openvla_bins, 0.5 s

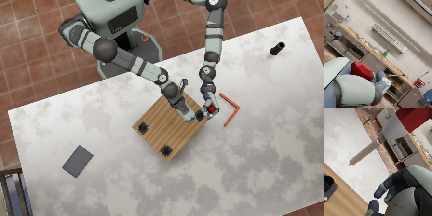R 122 36 1197, 11 28 96, 65 70 -28, 0, tips 14 31 90, 15 49 92, 5 37 62, -8 33 56. L 163 44 1043, -60 78 -20, -80 -58 16, 0, tips 30 -53 86, 16 -29 60, 5 -28 59, -7 -25 56. Base. Camera 1418, 0 -15 -99

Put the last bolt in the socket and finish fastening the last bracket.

126 128 127 128 128 128 0 128 128 128 128 128 128 128 128 128 128 128 128 126 129 127 128 128 128 0 128 128 128 128 128 128 128 128 128 128 128 128 132 143 128
